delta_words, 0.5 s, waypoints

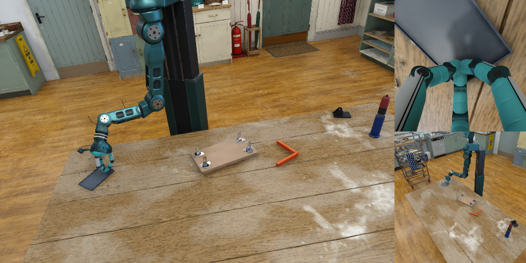R -551 848 983, -6 98 -20, 24 21 95, 0, tips 0 -6 152, 5 3 152, -5 3 152. Base. Camera 870, -6 56 82, 99 11 0

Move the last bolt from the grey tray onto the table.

R right 6 up 24 away 11 open 1t500508495i490494494m510494494
